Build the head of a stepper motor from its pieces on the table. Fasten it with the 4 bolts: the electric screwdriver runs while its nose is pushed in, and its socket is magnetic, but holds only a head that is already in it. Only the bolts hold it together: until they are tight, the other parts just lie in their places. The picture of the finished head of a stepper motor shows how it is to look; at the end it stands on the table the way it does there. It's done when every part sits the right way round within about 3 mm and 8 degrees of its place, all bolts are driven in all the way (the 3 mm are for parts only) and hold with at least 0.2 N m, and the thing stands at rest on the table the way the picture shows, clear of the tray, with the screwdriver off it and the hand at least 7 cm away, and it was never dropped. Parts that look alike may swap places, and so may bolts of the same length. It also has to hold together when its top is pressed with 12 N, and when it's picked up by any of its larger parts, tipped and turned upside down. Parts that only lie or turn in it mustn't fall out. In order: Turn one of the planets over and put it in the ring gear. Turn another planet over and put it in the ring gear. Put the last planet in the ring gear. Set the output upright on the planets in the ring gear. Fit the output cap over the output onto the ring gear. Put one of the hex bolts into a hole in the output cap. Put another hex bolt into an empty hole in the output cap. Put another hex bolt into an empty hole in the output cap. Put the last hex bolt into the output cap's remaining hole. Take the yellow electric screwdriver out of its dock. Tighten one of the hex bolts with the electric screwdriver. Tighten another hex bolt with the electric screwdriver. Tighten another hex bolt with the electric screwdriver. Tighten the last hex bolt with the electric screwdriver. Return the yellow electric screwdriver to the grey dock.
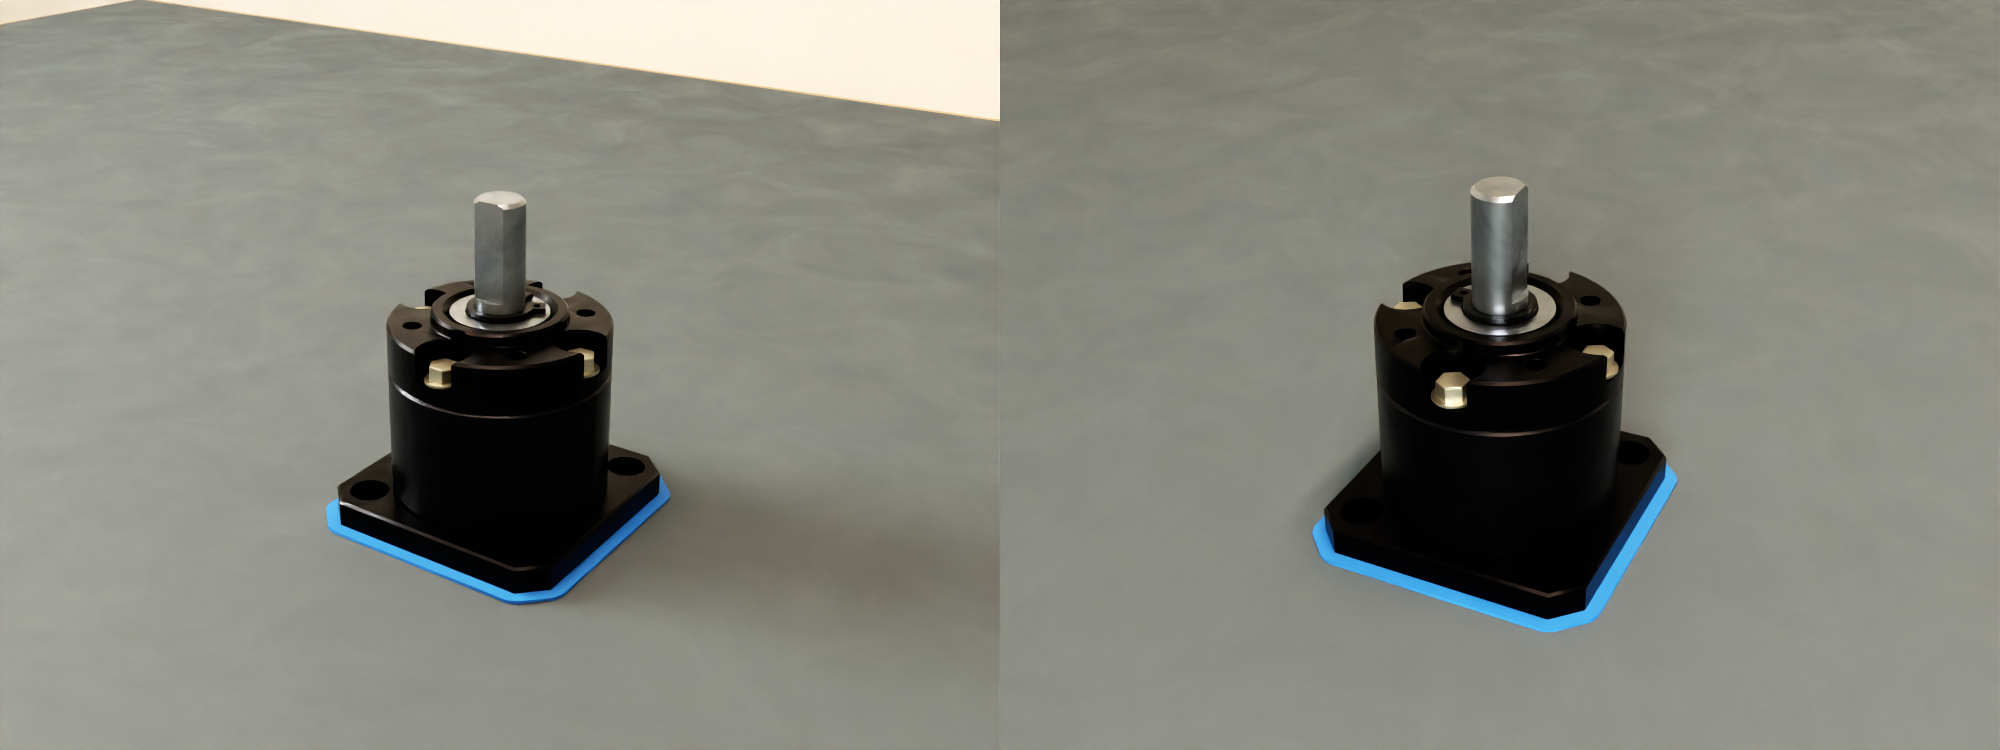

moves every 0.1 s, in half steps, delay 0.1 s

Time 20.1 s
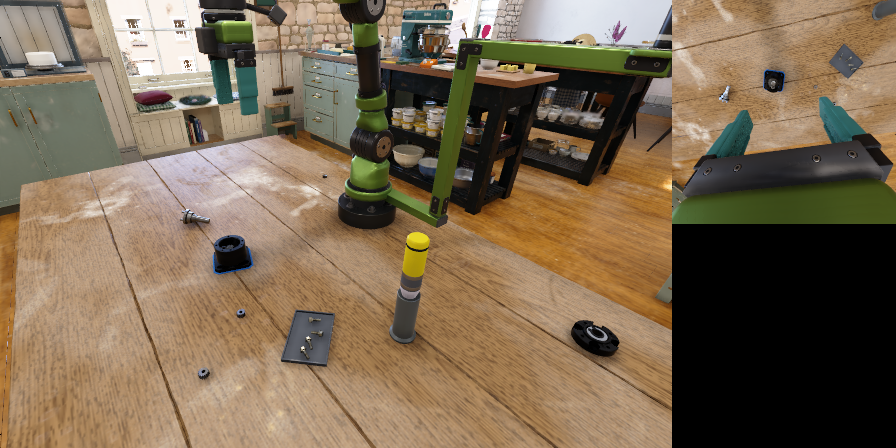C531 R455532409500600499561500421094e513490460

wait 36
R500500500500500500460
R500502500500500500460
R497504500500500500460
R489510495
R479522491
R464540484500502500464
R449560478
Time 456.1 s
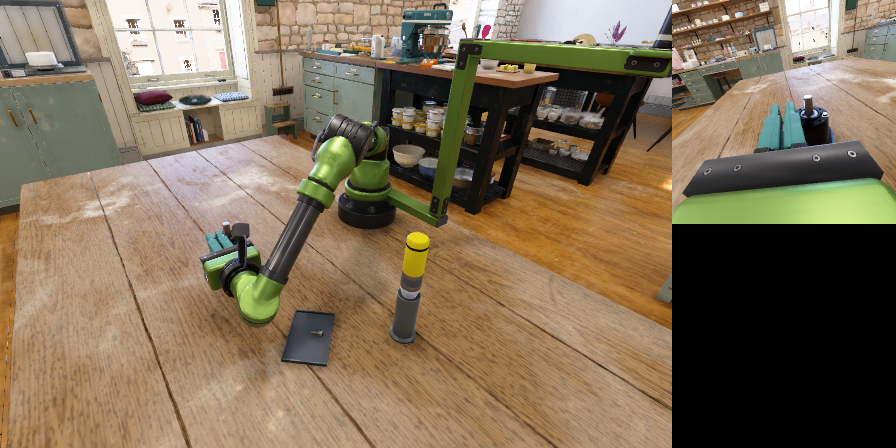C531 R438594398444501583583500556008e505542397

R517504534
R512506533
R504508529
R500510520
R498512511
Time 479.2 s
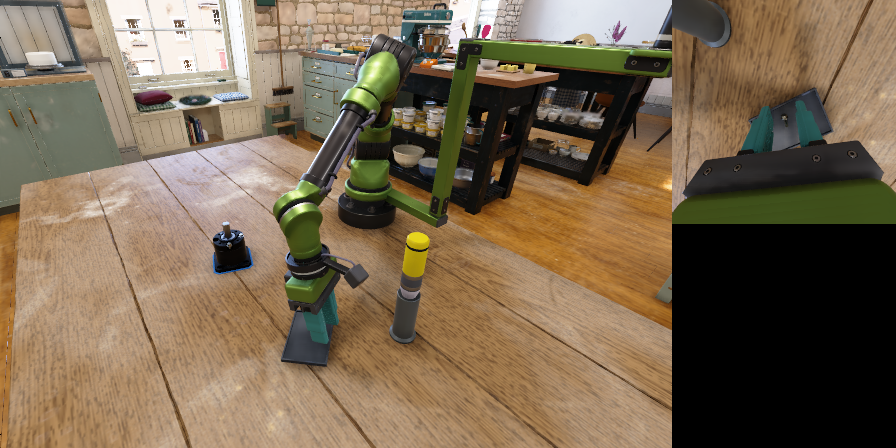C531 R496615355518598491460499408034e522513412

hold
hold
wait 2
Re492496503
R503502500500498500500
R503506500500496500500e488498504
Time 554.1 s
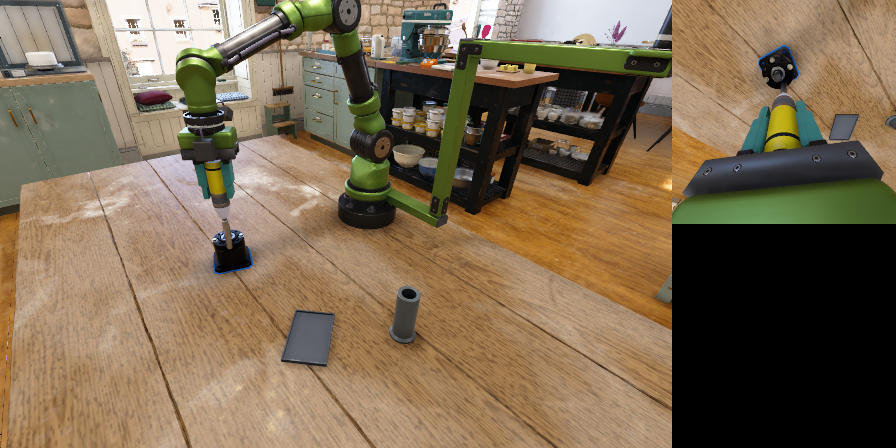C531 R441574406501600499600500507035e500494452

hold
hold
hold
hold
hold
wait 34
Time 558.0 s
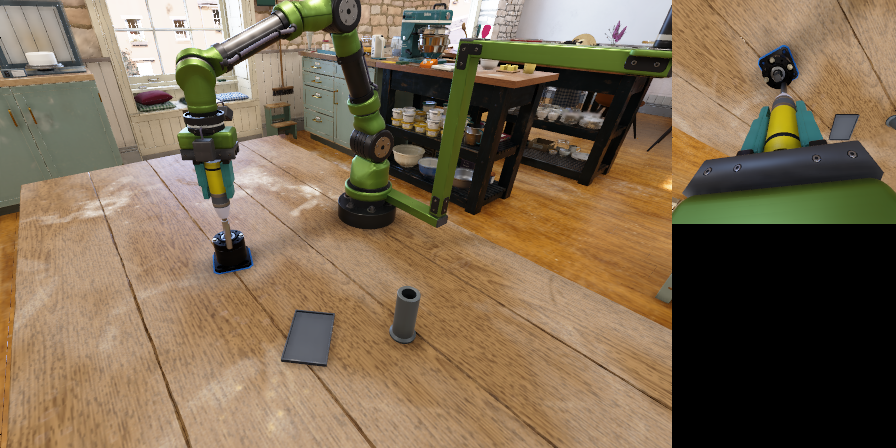C531 R441574406501600499600499507035e500494452

hold
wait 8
R500506500
R500498500
R500488500
R498482501
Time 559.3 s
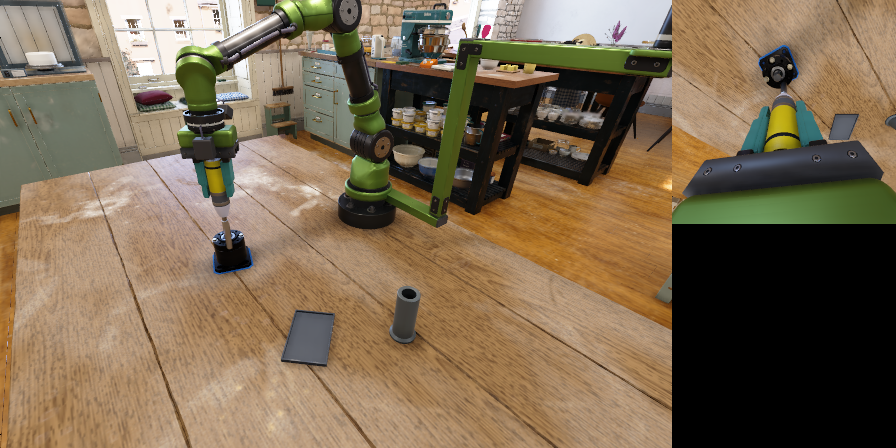C531 R441573406500600499600500507035e500494452

R493474500
R485472503
R474482509
R465492513
R466500517
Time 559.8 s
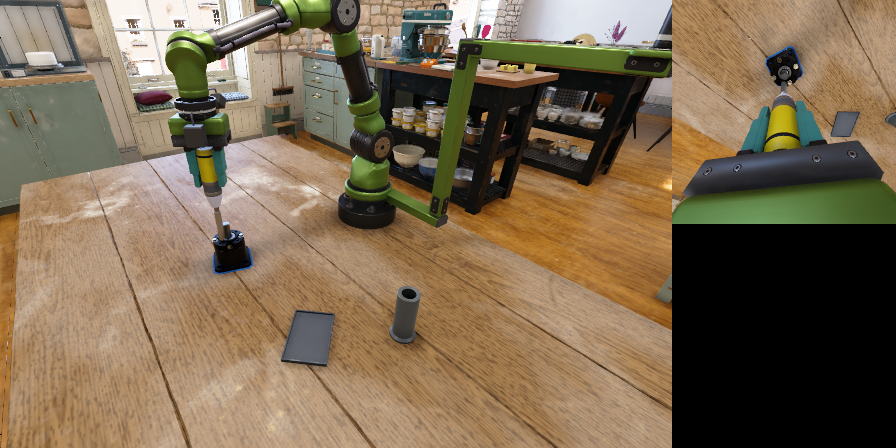C531 R437568407500600499600500507035e499494452

R473506517
R484510512
R493512507
R500508503
R500504500
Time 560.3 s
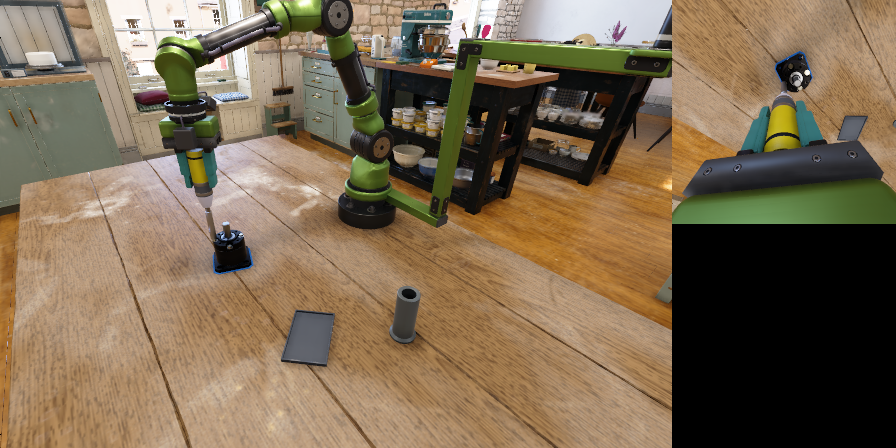C531 R432571411500600499600500507035e496496452

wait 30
R500502500
R500498500
R500496500
hold
R502498499
R502500499
R502502499
R502504499
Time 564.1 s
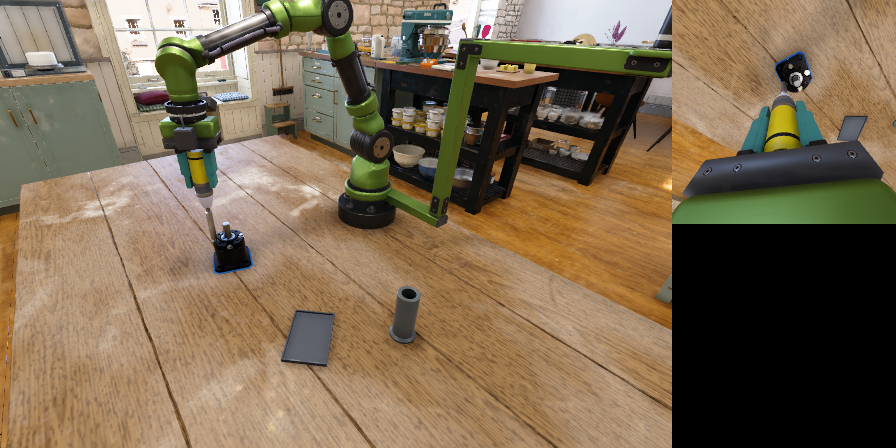C531 R432571411500600499600500507035e496496452

hold
hold
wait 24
R500506500
R500508500
R500510500
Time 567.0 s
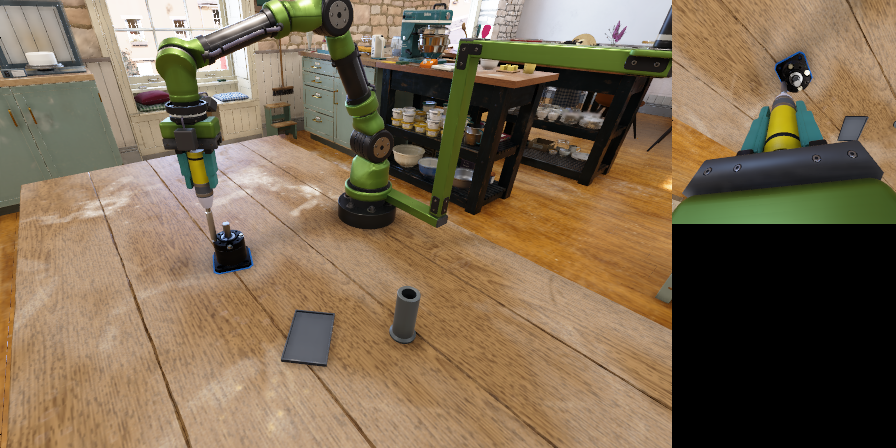C531 R432571411499600499600501507035e496496452

hold
R502510499
hold
hold
R499510498
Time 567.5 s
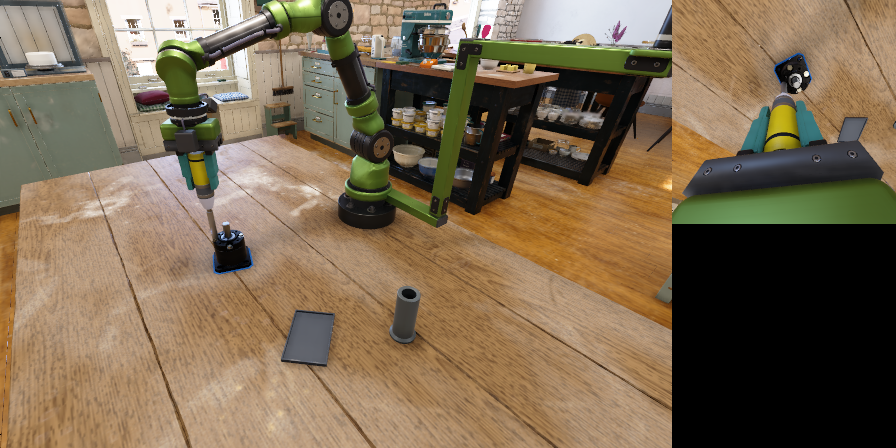C531 R432572411500600500600500507035e496496451

hold
R498510501
hold
R498508501
R498510501
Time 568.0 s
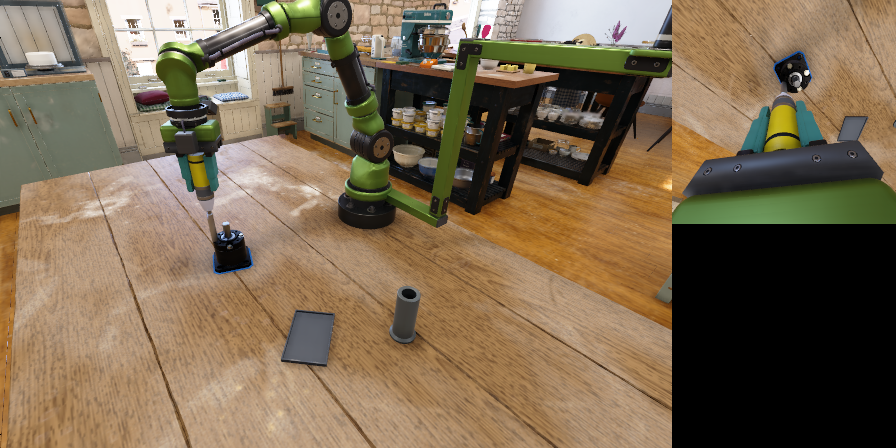C531 R432572410500600499600500507035e495496451

R498510501
R498510501
R498510501
hold
hold
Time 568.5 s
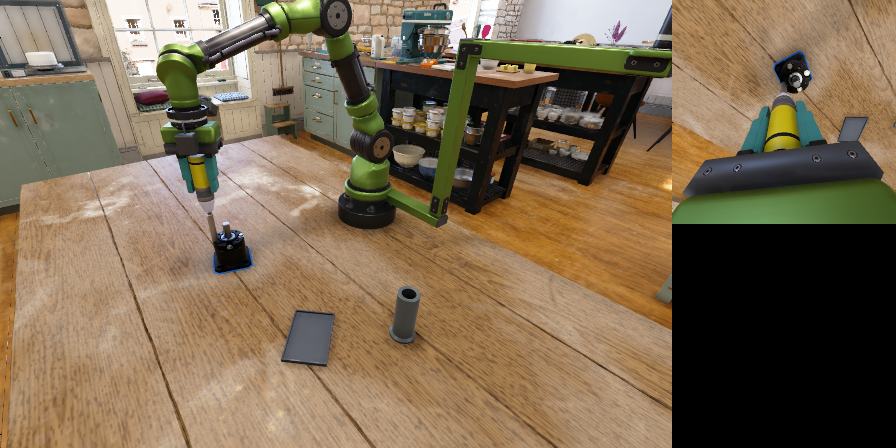C531 R432573410500600499600500507035e495496451

hold
hold
hold
hold
hold
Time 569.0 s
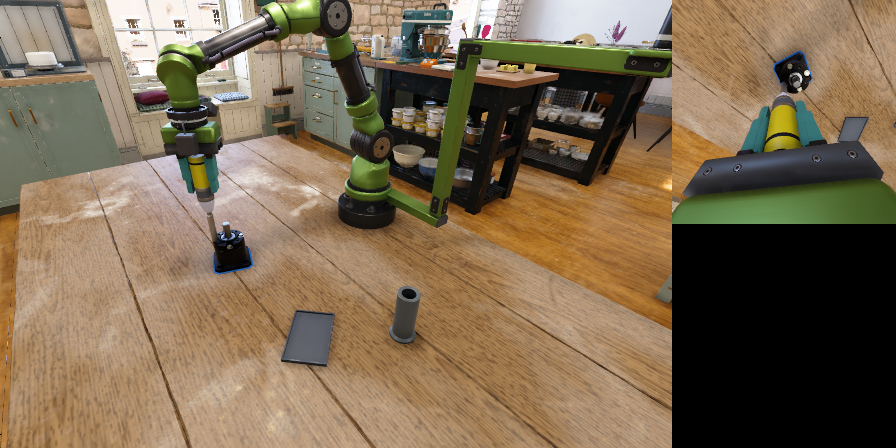C531 R432573410500600499600500507035e495496451

hold
R498510501
hold
R498510501
R498510501
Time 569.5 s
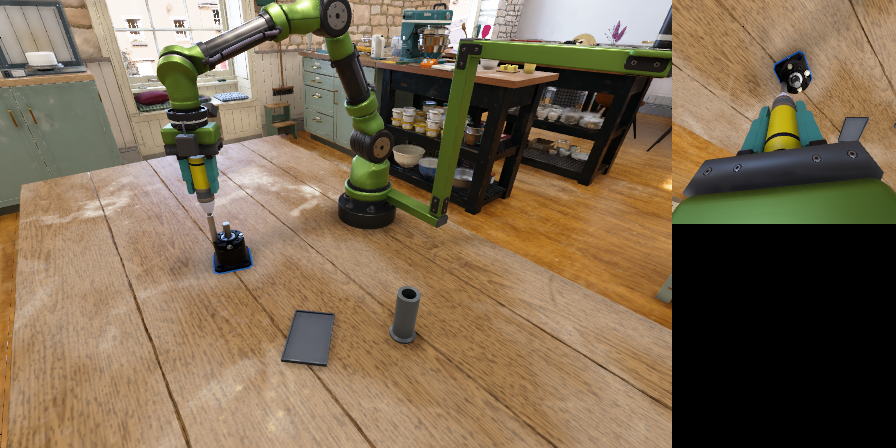C531 R432574410500600499600500507035e495496451

R498512501
hold
hold
R498512501
hold
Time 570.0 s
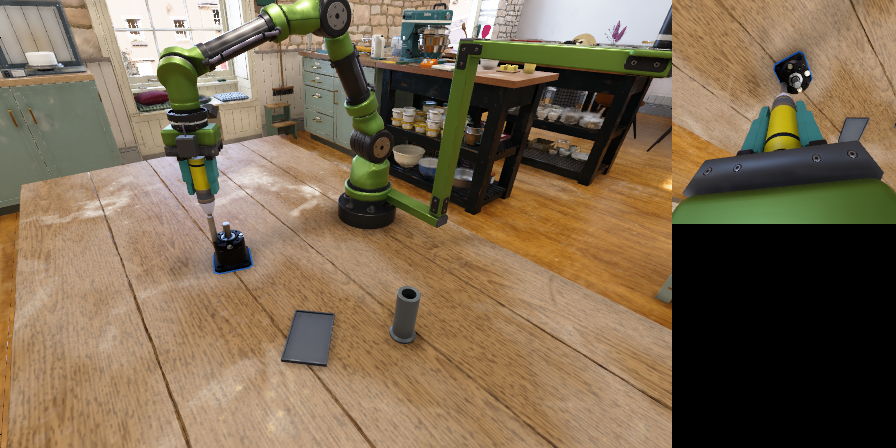C531 R432574410500600499600500507035e495496451

hold
R498512501
hold
hold
R498514501
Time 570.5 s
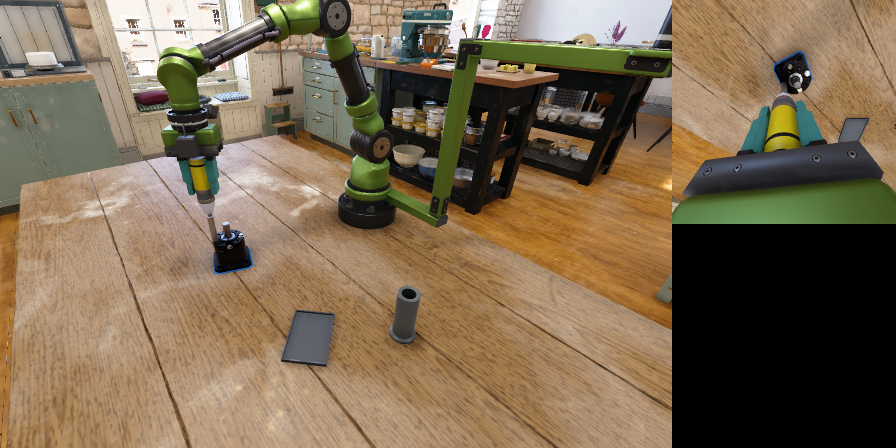C531 R432574410500600499600500507035e495496451

hold
hold
R498512501
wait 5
Re493502507
hold
hold
hold
hold
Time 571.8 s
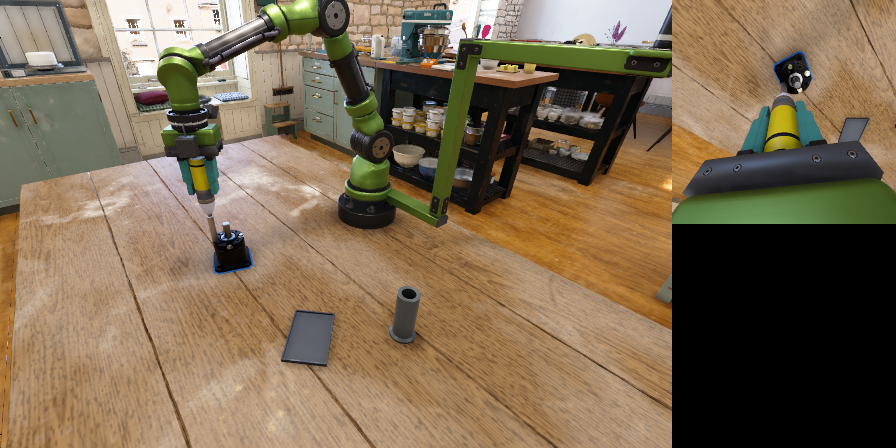C531 R432574410500600499600500507035e494496452

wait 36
R498508501
R500502503
R501494502
R501486502
R501478504500502500500
R499470513
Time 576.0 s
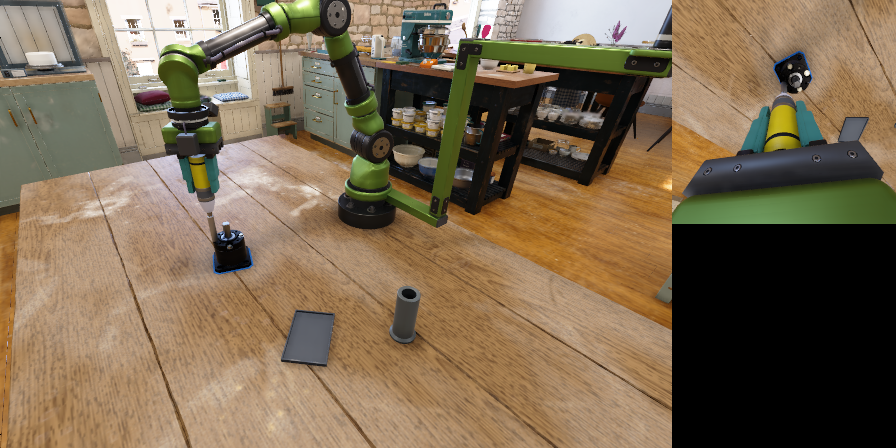C531 R432573411500600499600500507035e495496453

R502478523
R509488530
R518494532
R529498526
R539498516
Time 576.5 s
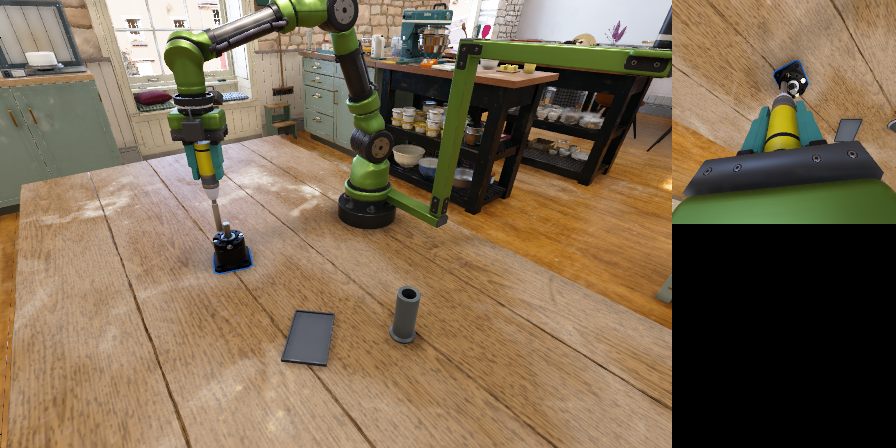C531 R435568417500600499600500506035e500493456

R543498501
R538500487
R529504482
R520506483
R509508491
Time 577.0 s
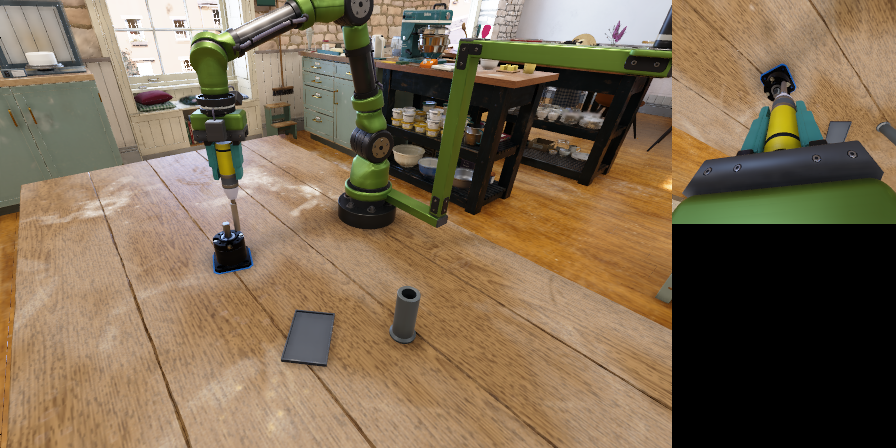C531 R444569417500600499600500506035e507491459

R500508497
R499506498
R500504500
hold
hold
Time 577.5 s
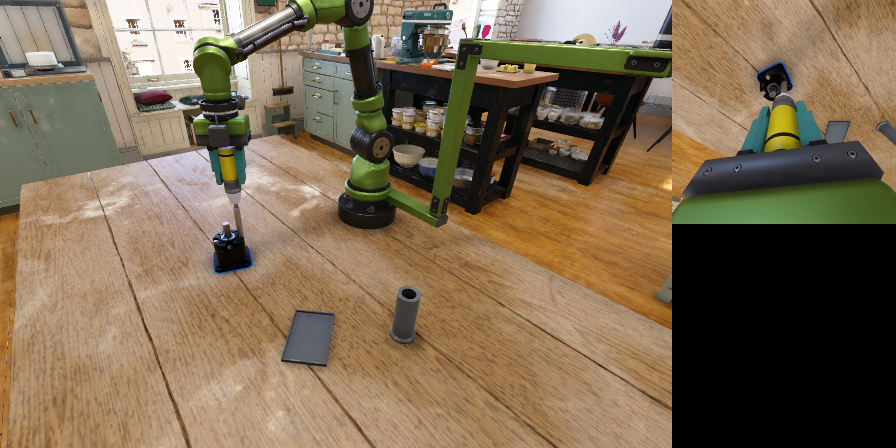C531 R446571415500600499600500506035e506491459

R500504500
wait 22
R500508500
hold
R501508502
R500510500
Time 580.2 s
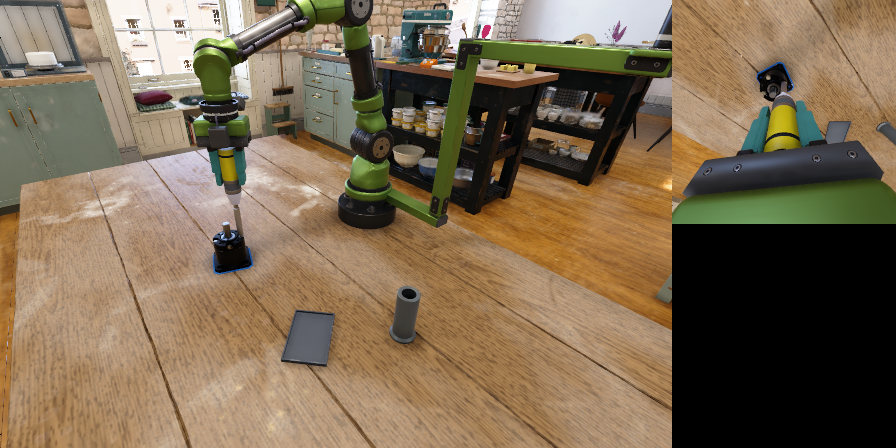C531 R445571415500600499600500506035e506491458

hold
R500508497
hold
R500508500
hold
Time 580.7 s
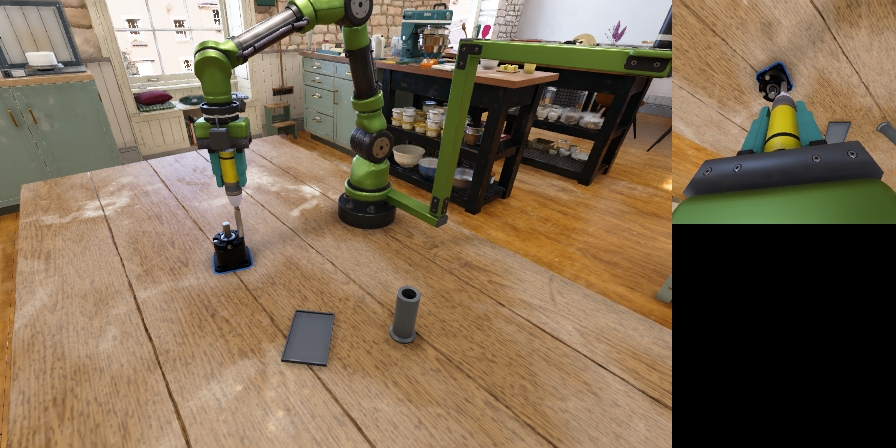C531 R446572415500600499600500506035e506491458

R500508500
R500510500
hold
R498508501
R498510501
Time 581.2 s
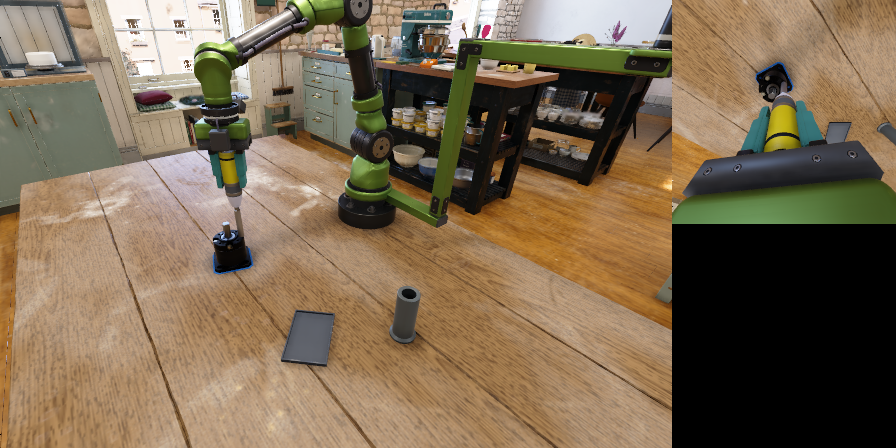C531 R446573415500600499600500506035e506491458

hold
R500510500
hold
hold
hold
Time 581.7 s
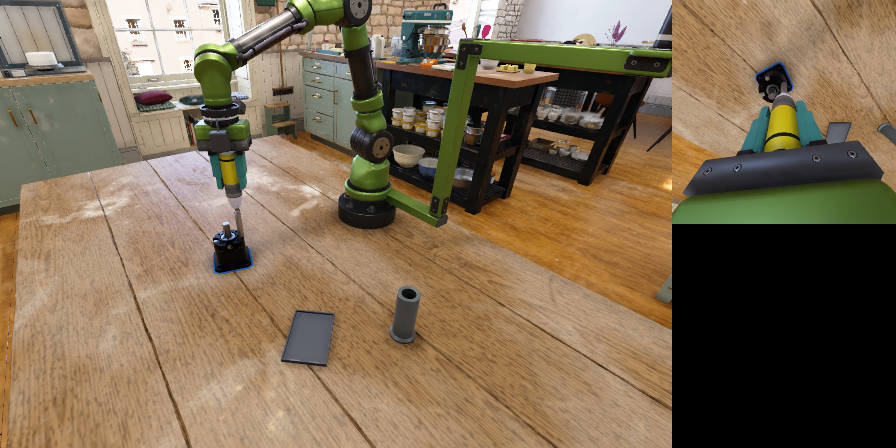C531 R446573415500600499600500506035e506491458

hold
hold
hold
hold
hold
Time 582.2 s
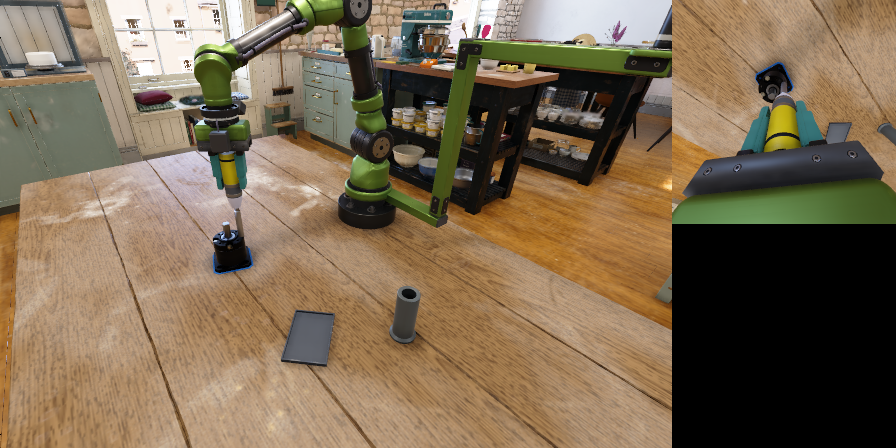C531 R446573415500600499600500506035e506491458

R498508501
R498510501
hold
R501508502
R501510502
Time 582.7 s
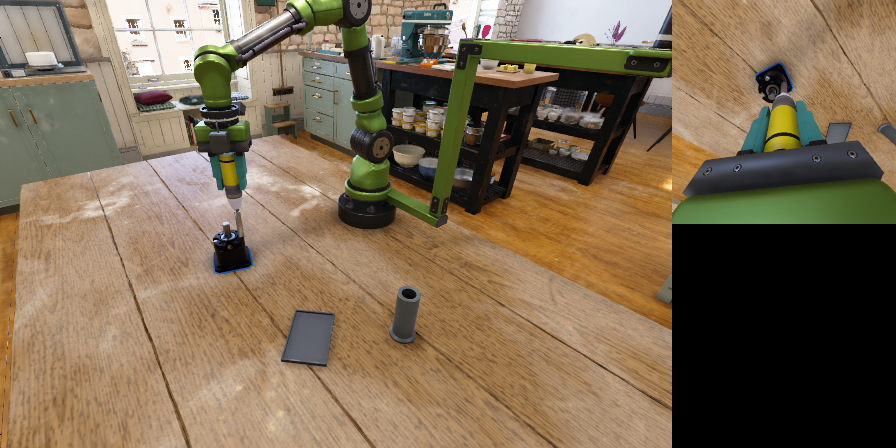C531 R446574415501600499600499506035e505491458

hold
hold
R498510501
hold
hold
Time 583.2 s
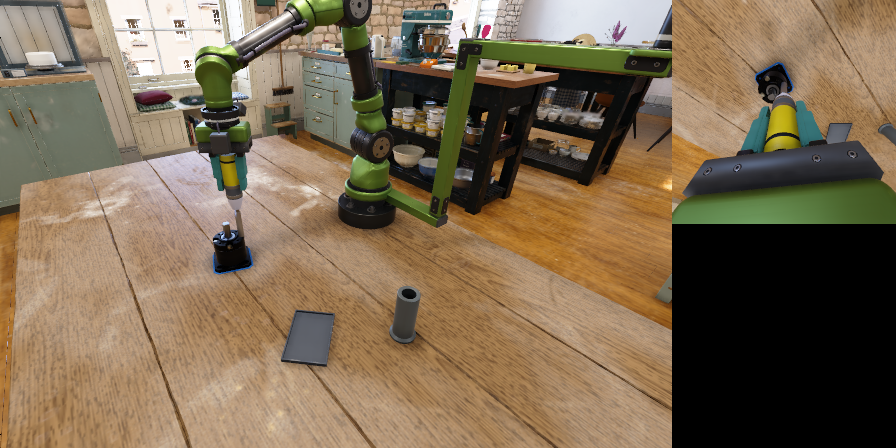C531 R446574415500600499600500506035e506491458

R500510500
hold
hold
R498510501
hold
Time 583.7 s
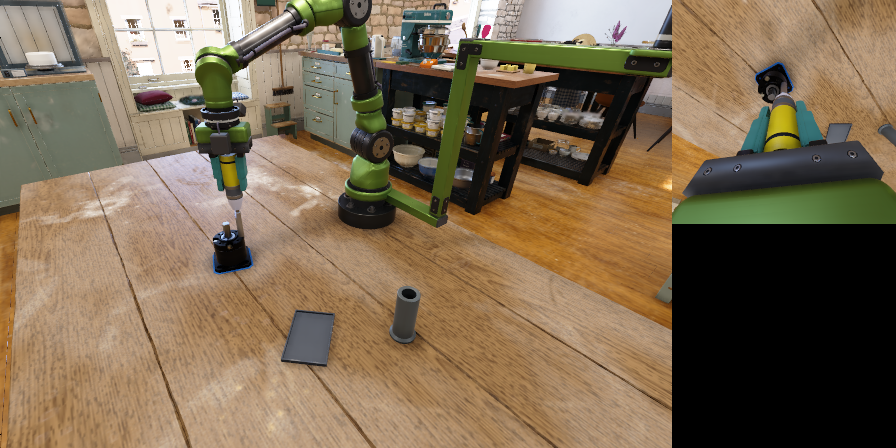C531 R446574415500600499600500506035e505491458

R498512501
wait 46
R500510500
R501508502
R501504502
R501496502
R500488500
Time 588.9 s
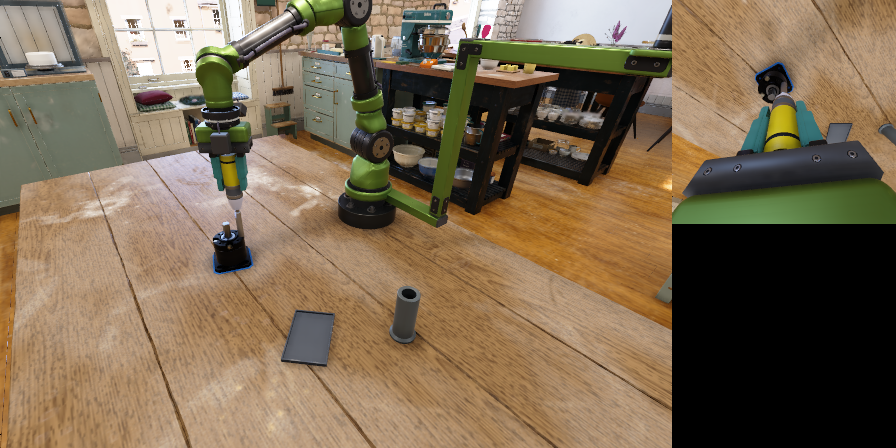C531 R446574415500600499600500506035e506491458

R500476500
R501460502
R503454500
R503452498
R515458487
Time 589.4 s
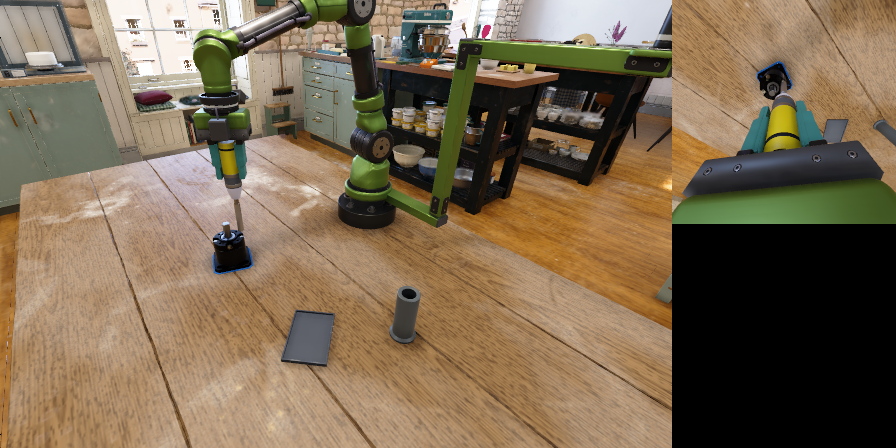C531 R446567415500600499600500506035e508491459

R531468478
R551478465
R569488452
R581494444
R584496442
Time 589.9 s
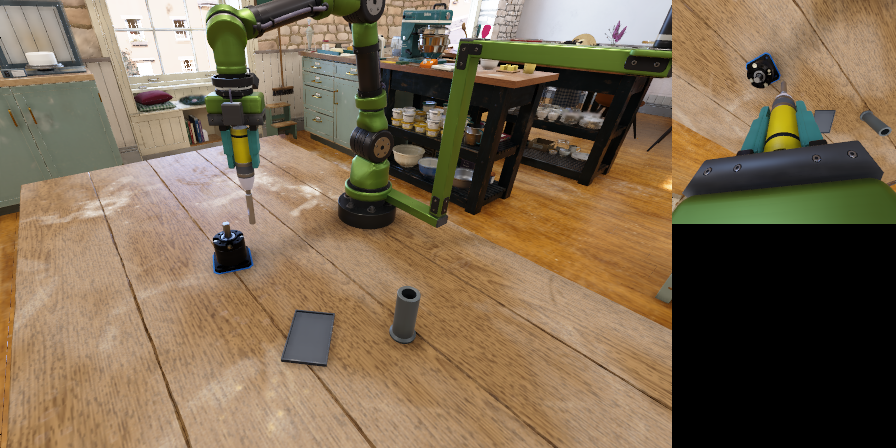C531 R457559408500600499600500506035e513490461

R585496441
R587500442
R588500444
R587496442
R585494441
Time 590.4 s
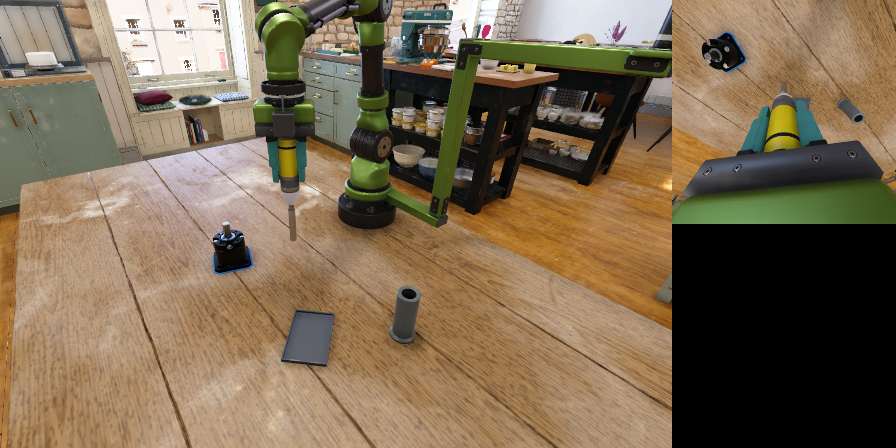C531 R481559392500600499600500506035e517489460

R587496442
R588500444
R587502442
R587500442
R586498445
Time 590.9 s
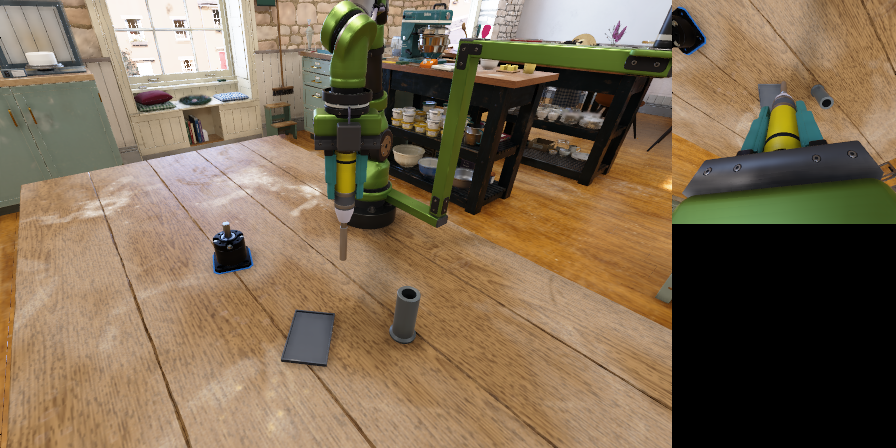C531 R503559377500600499600500506035e516491452

R582496446
R576496448
R563500457
R547504469
R526504481
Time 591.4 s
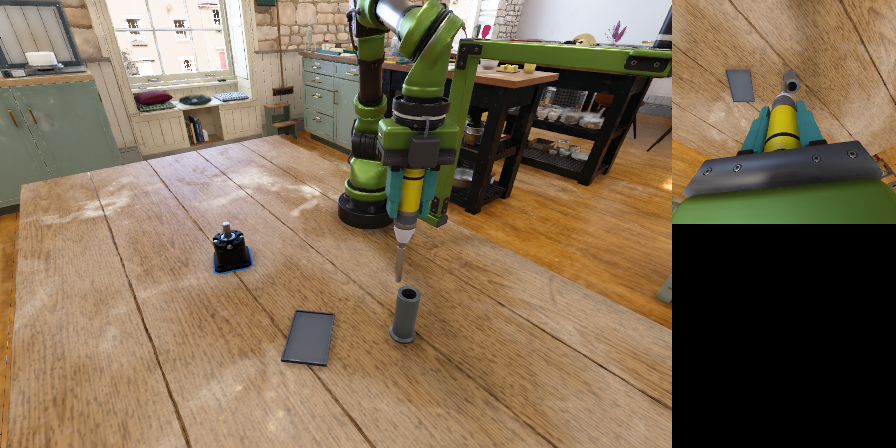C531 R528559361500600499600500506035e516495438

R511504492
hold
R500500500
hold
hold
hold
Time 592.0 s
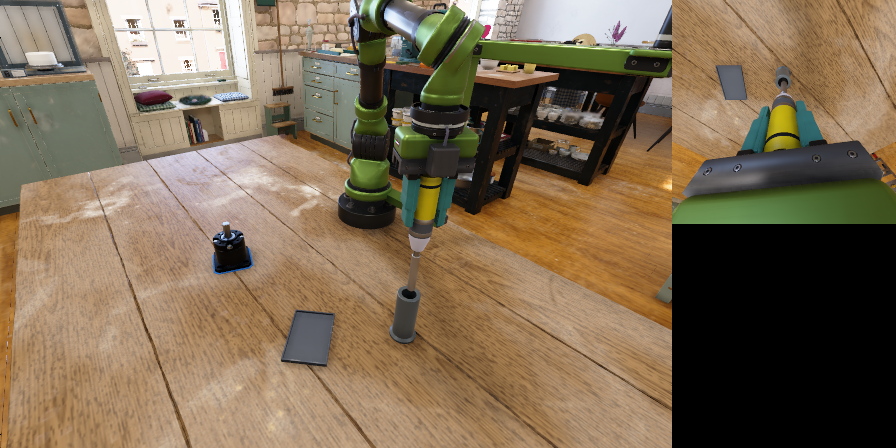C531 R531560359501600499600499506035e516496435

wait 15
R500502500
R500506500
R500512500
R500520500
R500528500500498500500
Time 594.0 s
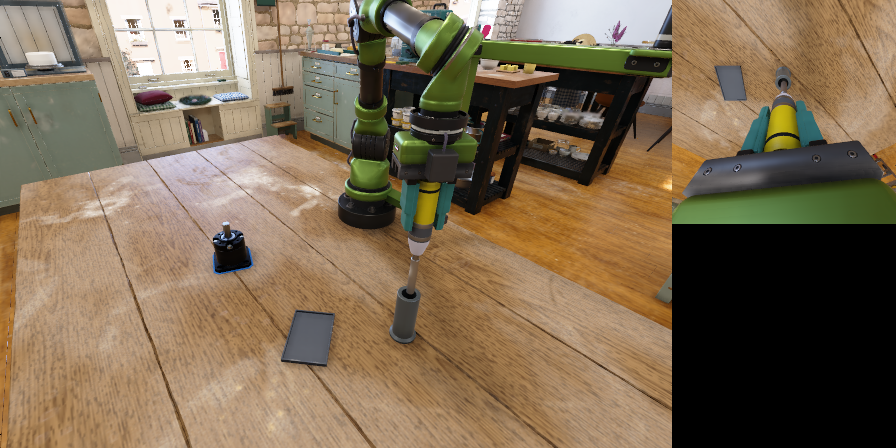C531 R531562359501600499600499506035e516496435

R500536500
R502544499
R502546499
R500544500
R498542501
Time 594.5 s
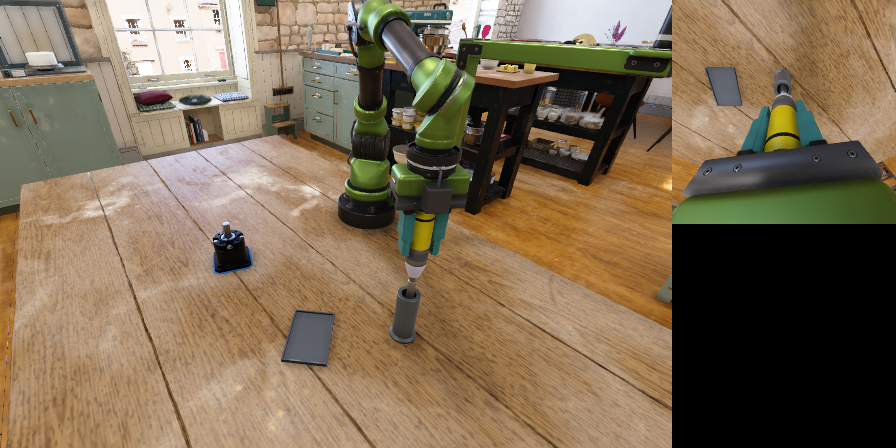C531 R531574359501600499600499507035e515498433

R498538501
R498530501
R500518500
R500508500
hold
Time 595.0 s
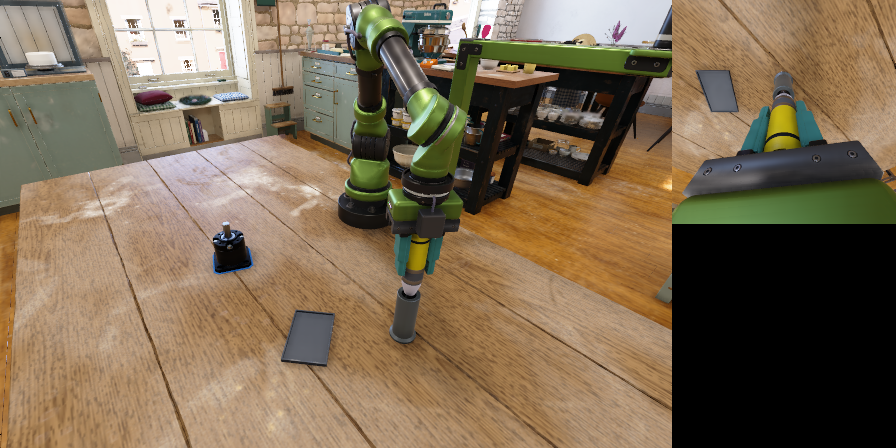C531 R531583359501600499600499507035e514499431

hold
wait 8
R500502500
R499504498
R499506498
R500506500
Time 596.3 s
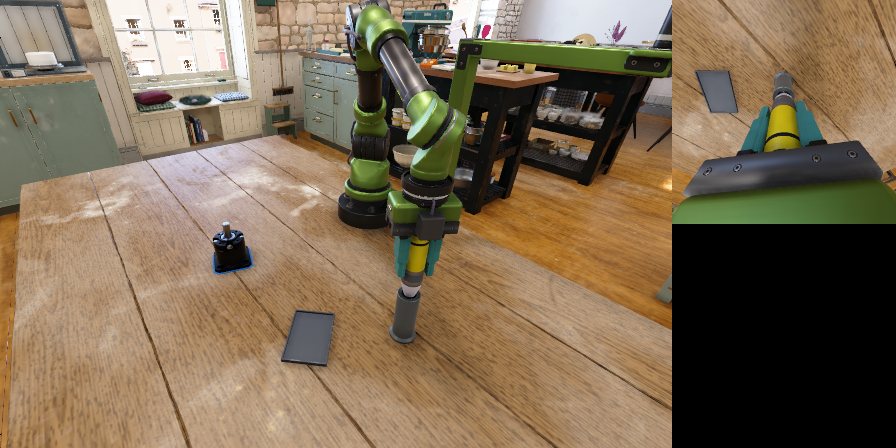C531 R531584359501600499600499507035e514499430

R500508500
R500506500
R500504500
R500502500499500498500
hold
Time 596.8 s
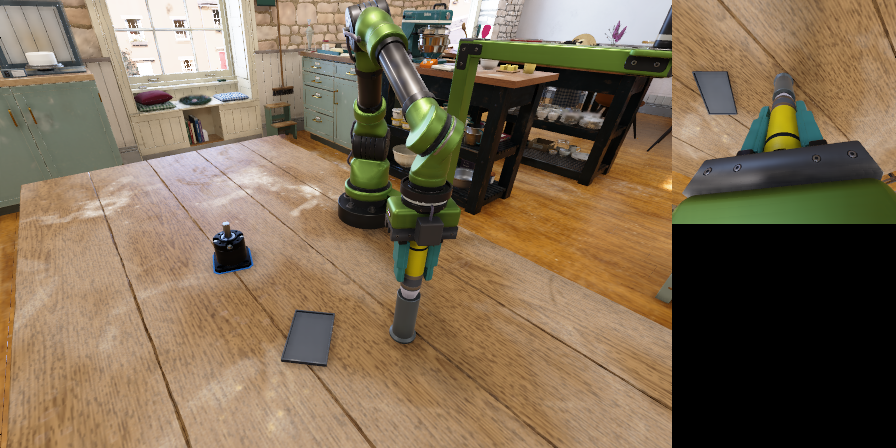C531 R531586359501600499600499507035e514500430

hold
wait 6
R502502499498500501526
hold
hold
hold
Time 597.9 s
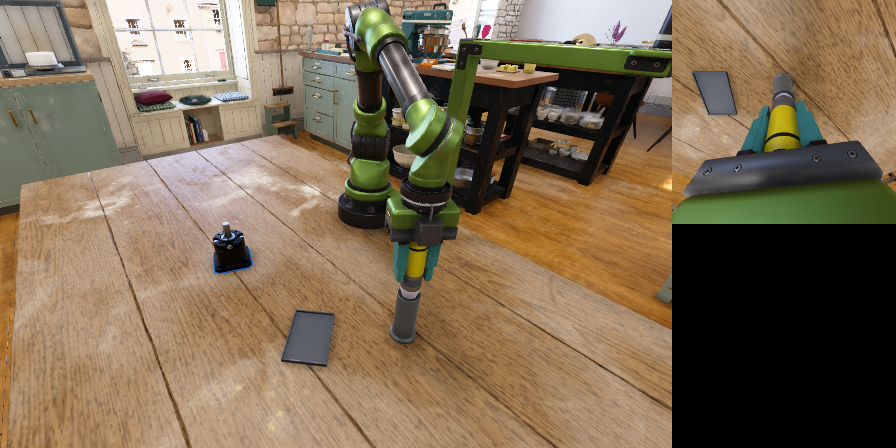C531 R531586359501600499600499507038e514500430

R500500500
hold
hold
hold
R501492502
R501482502
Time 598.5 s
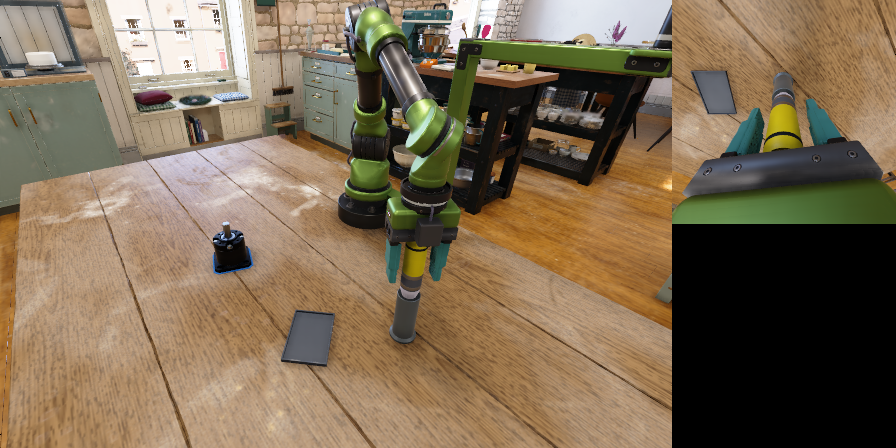C531 R531586359501600498600499507061e514500430

R500466500
R497450500
R498440501
R501436502
R502436506
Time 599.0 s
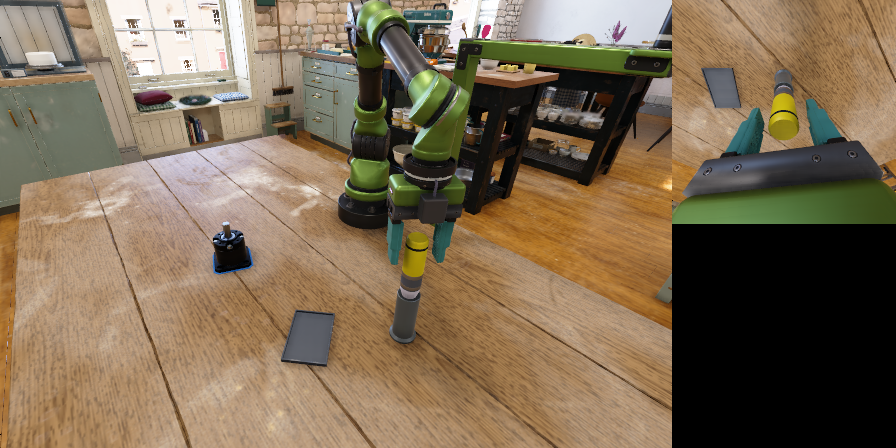C531 R531575359501600498600499507061e515498433

R502444513
R499456526
R495472538
R495484541
R497490534
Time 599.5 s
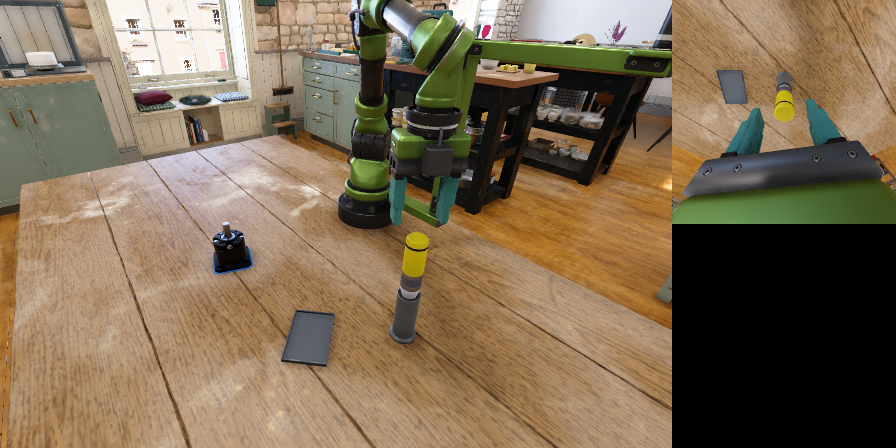C531 R531562363501600498600499507061e517494441

R499494523
R498498511
hold
hold
hold
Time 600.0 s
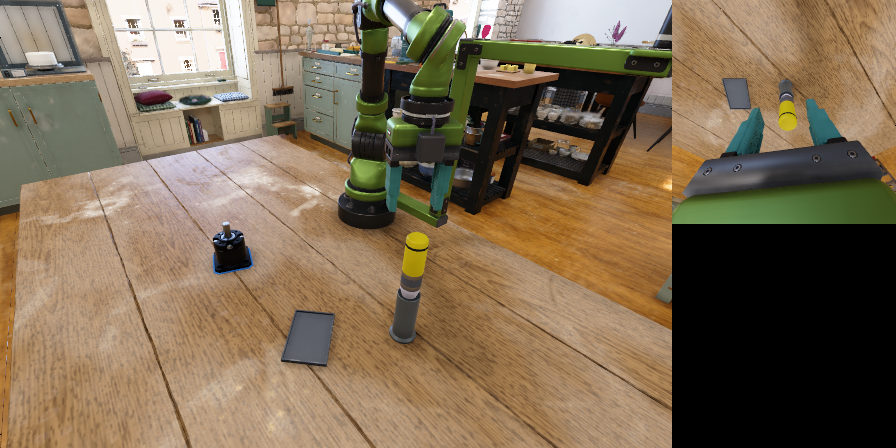C531 R530560370501600498600499507061e518492447

hold
R501500502
hold
hold
hold
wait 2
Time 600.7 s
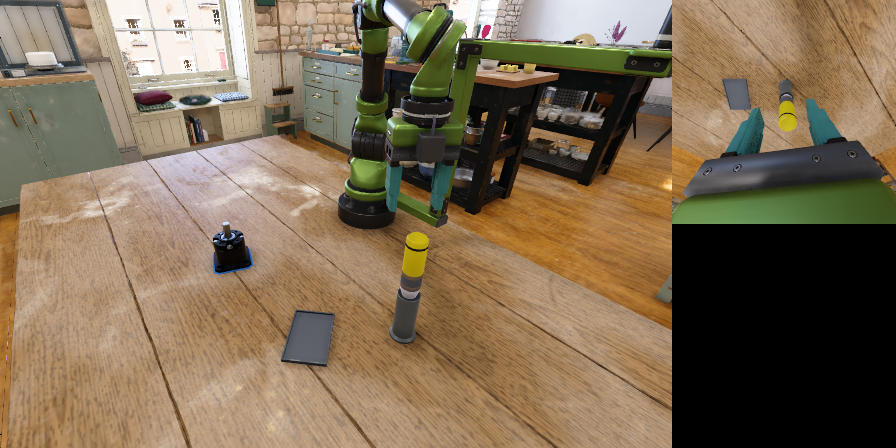C531 R530560370501600498600499507061e518492447

hold
hold
hold
hold
hold
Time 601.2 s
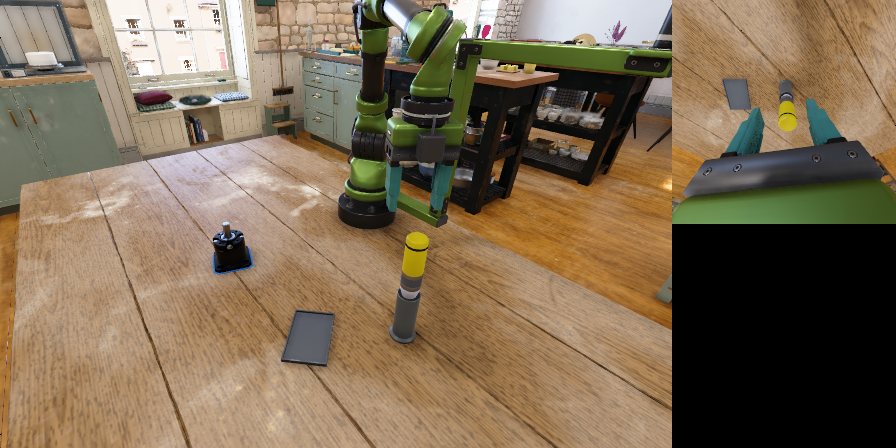C531 R530560370501600498600499507061e518492447

done
